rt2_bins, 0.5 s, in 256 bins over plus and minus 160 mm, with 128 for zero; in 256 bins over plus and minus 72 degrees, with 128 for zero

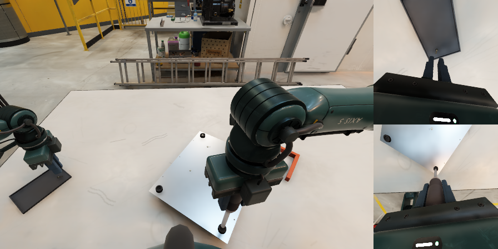R 267 -96 206, -1 0 -100, 19 -98 0, 30. L 470 414 50, 0 0 -100, 92 38 0, 12. Base. Camera 114 -3 531, 76 -3 -65, -3 -100 0

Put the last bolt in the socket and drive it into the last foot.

0 128 127 121 128 128 128 252 128 128 128 128 128 128 228 128 128 128
